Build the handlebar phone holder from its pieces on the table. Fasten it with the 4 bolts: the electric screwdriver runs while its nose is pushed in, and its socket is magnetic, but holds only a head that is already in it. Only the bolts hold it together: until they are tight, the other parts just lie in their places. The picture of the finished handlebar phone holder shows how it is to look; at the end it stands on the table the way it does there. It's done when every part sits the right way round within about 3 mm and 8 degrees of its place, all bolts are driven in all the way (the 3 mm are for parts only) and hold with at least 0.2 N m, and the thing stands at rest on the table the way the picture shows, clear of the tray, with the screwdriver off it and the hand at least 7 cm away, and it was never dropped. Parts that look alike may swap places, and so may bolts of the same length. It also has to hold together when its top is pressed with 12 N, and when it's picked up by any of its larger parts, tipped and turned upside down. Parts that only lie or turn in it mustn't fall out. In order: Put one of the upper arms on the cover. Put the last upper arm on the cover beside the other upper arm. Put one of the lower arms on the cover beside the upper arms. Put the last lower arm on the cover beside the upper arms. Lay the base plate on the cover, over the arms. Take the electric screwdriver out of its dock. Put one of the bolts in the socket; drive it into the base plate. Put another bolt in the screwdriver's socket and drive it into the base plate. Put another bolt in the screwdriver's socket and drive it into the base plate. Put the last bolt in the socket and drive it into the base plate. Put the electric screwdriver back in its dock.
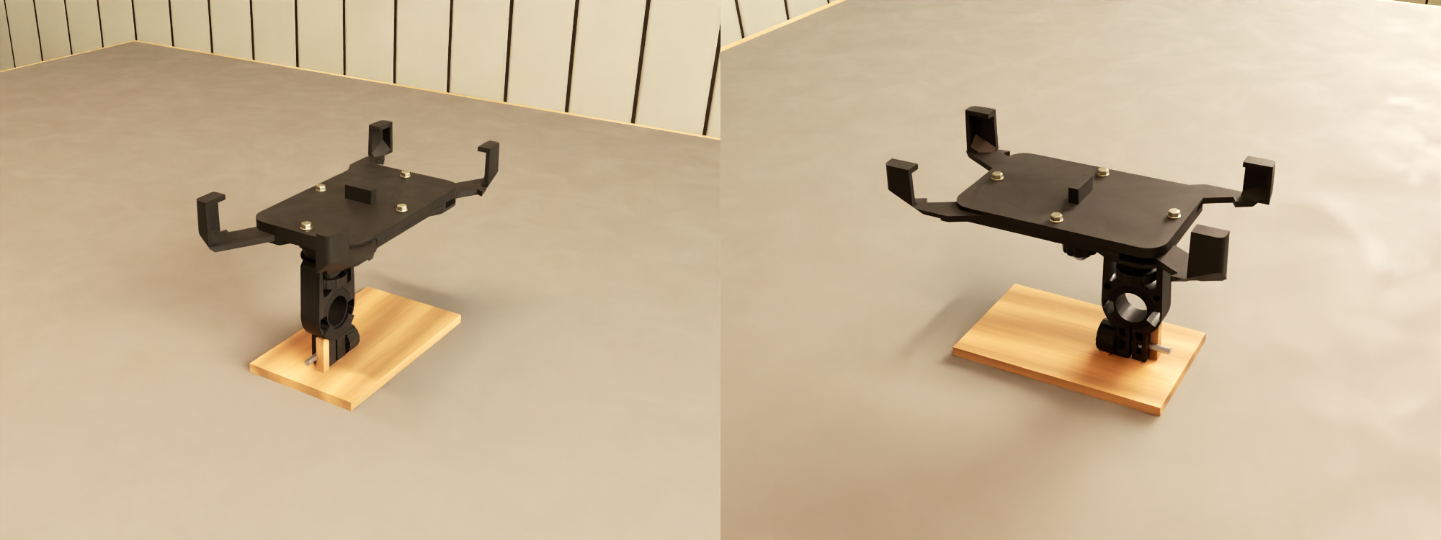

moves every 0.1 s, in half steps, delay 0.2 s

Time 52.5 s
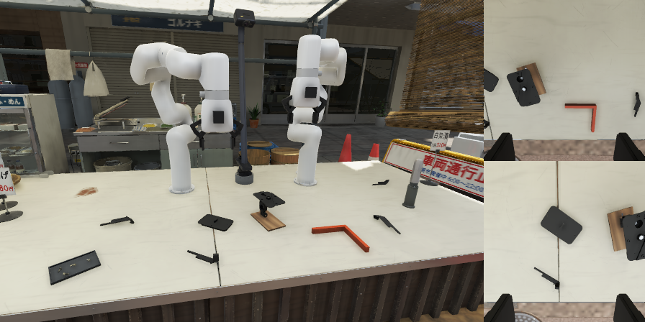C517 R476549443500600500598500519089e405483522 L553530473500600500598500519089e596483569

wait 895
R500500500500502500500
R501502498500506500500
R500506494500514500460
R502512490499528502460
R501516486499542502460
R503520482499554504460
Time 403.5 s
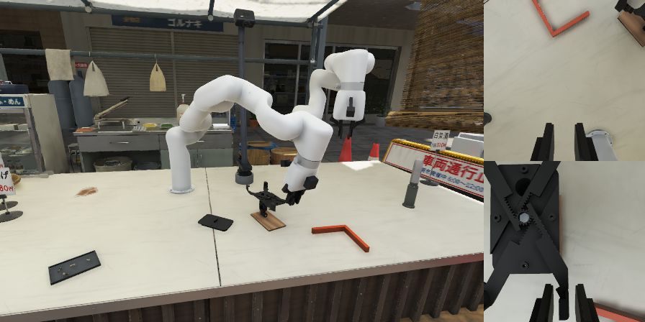C517 R542593441485595528589500546021e473513492 L593540472500600500406500533020e602486578

R496462500498502499500
R483454500496506500500
R467450502495510502500
R447452503493518502500
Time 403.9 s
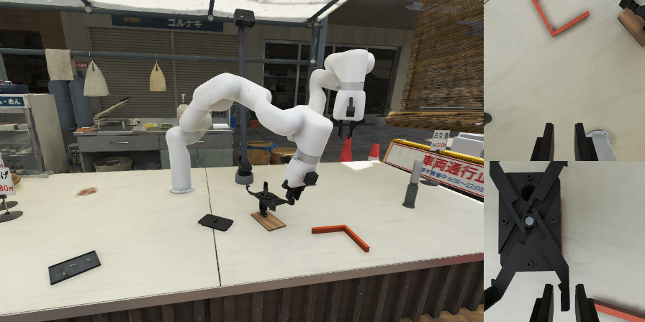C517 R541587441486595527589501545021e471509494 L593540472500600500406500533020e602486578

R432456503488524502500
R417462504486530503500
R407466506486534503500
R406474504487534501500
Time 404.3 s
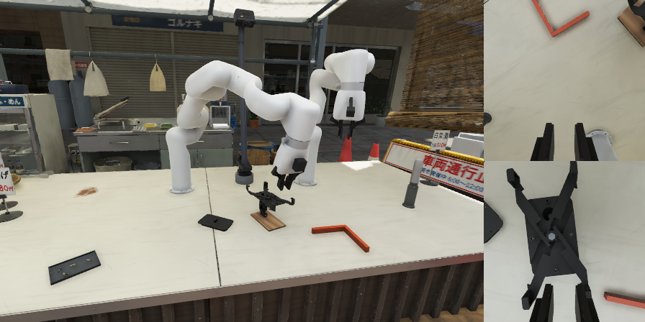C517 R530577442488597523595504532021e460496501 L593540472500600500406500533020e602486578

R409484503487532501500
R411502503487532501500
R415518503487530501500
R419542504489528500500
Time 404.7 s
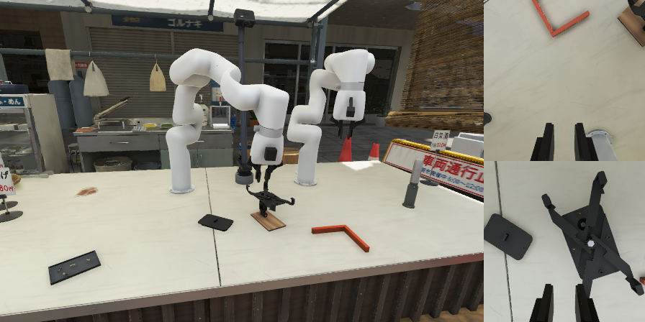C517 R510573443492598515599507507021e443485511 L593540472500600500406500533020e602486578

R423554504490528498500
R425564505490528498500
R427566506488526497500
R427566506490526498500
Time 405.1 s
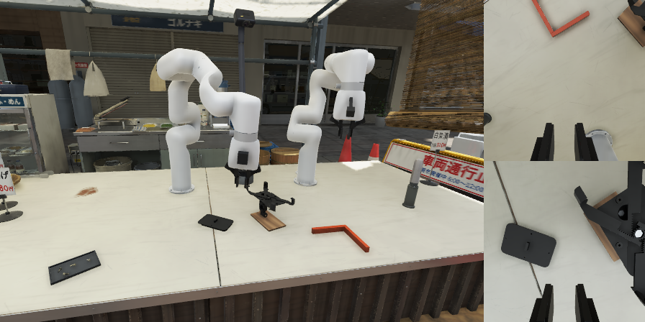C517 R493582443495599509599506485021e432482515 L593540472500600500406500533020e602486578

R426564503490526498500
R437556501491522496500
R451544500493518497500
R463532501494514498500
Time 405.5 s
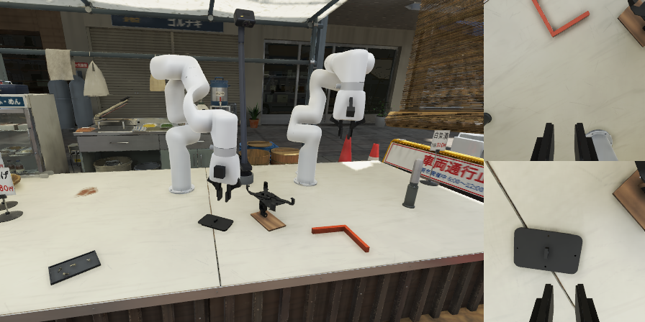C517 R478596444497600503594503466021e426481518 L593540472500600500406500533020e602486578

R478520502496508499500
R489510500498504499500
hold
hold
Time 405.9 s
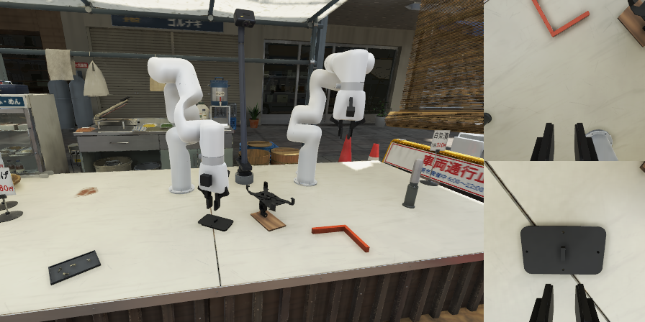C517 R471602445499600500591501458021e425481518 L593540472500600500406500533020e602486578

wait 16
R499502502
R501506503
R503516508
R506524513
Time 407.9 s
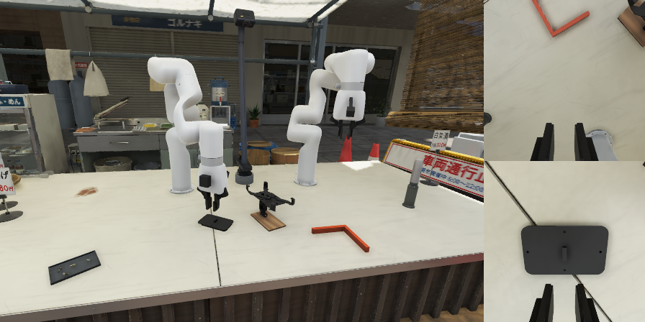C517 R471602445499600500591501458021e425481518 L593540472500600500406500533020e602486578

R505532515501500498500
R507536514
R507540516
R506536513
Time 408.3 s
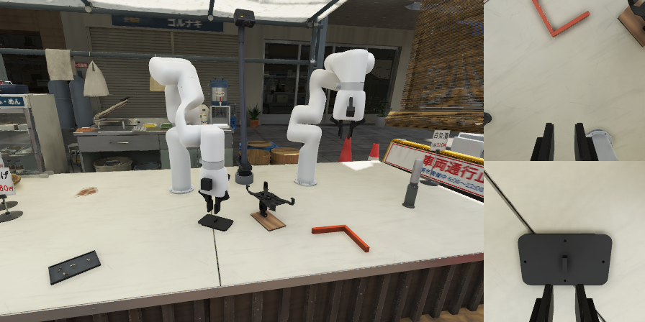C517 R472607447500600500591500458021e429482516 L593540472500600500406500533020e602486578

R504530506
R503524503
R499518502
R498510499
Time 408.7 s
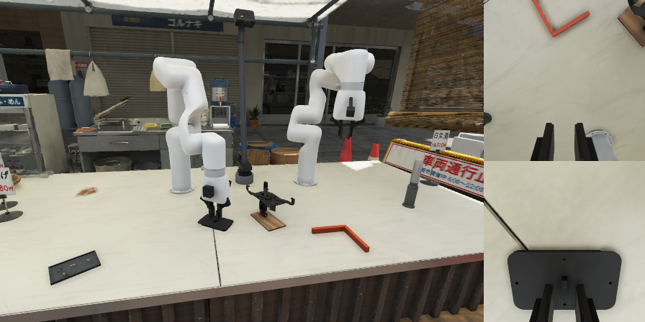C517 R473615449500600500591500458021e434483513 L593540472500600500406500533020e602486578

R500506500
R500504500
R500502500
hold
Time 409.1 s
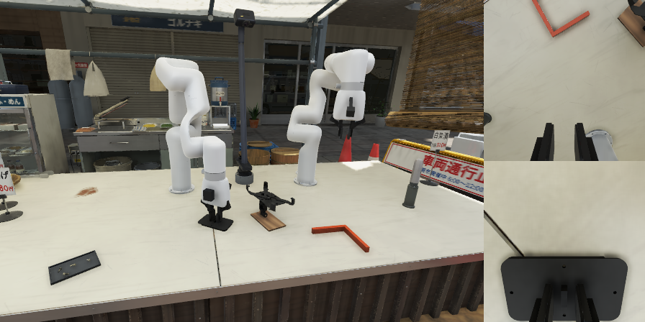C517 R473617449500600500591500458021e435483512 L593540472500600500406500533020e602486578

R500500500501500498479
hold
R500500500500500500500
hold
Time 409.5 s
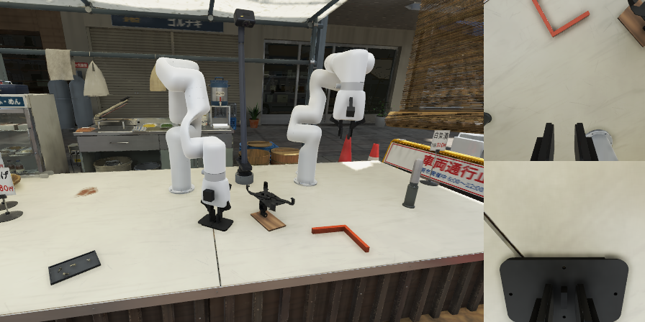C517 R473617449501600500591500458018e435483512 L593540472500600500406500533020e602486578

hold
hold
hold
hold
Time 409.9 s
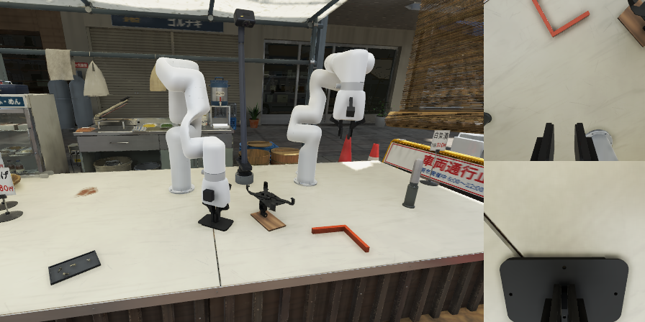C517 R473617449500600500591500458005e435483512 L593540472500600500406500533020e602486578

hold
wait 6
R500494500
R500488500
R500476500
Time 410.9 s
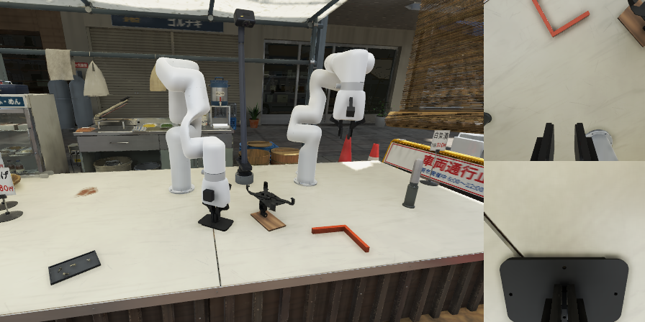C517 R473617449500600500591500458005e435483512 L593540472500600500406500533020e602486578

R500466500
R501458498
R500458500
R500464500
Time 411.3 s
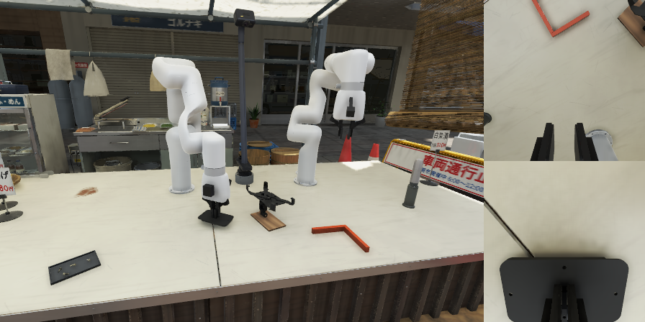C517 R473610449500600500591500458005e429482516 L593540472500600500406500533020e602486578

R500476500
R500488500
R500494500
hold
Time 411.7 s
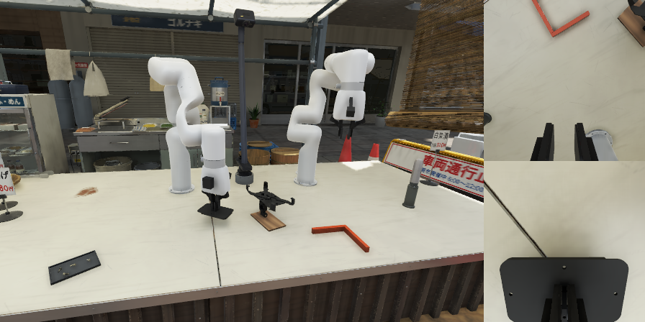C517 R473605449500600500591500458005e425481518 L593540472500600500406500533020e602486578

hold
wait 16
R504492500
R506484500500502500500
R513468499500504500500e478500506
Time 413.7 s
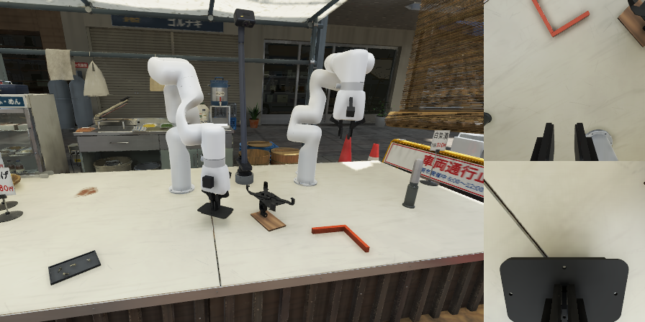C517 R473604449500600500591500458005e425481519 L593540472500600500406500533020e602486578

R517454500500508500500
R523436501500512500500
R531424504502512501500
R538422502502516501500
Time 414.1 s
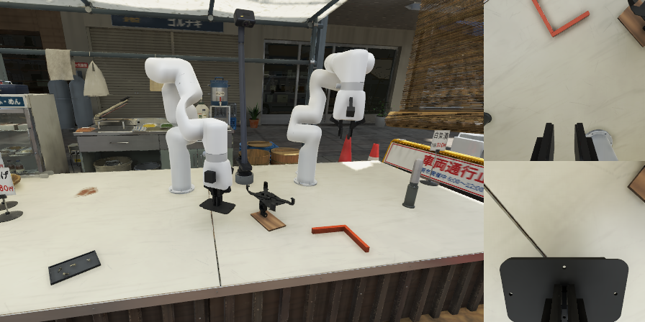C517 R476597449500600500589499454005e419481521 L593540472500600500406500533020e602486578

R546428503500518500500
R557446503500524500500
R568462503500528500500
R578484503502532501500
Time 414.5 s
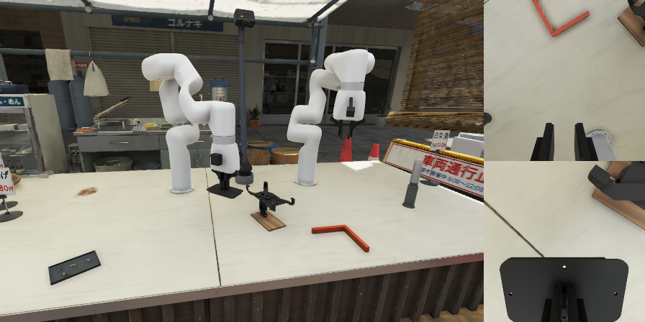C517 R484581450501600499583499444005e418481523 L593540472500600500406500533020e602486578

R585498501500536500500
R587510504500536500500
R582512504500536500500
R569518504500530500500
